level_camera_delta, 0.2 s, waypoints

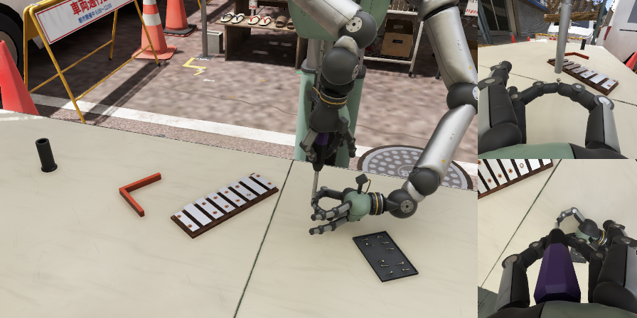R 199 580 891, -5 99 10, 90 0 44, 21, tips 0 -21 144, 23 77 145, 0 18 145, -23 78 145. L 192 733 891, -100 0 -1, -1 -1 100, 0, tips 0 8 128, 23 -78 145, 0 -5 130, -23 -77 145. Base. Camera 808, 0 56 83, 100 -1 0

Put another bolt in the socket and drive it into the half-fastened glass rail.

R501503499501500500485t500524489i500500500m500465481r500500500 Lt500496497i500500500m500504498r500500500
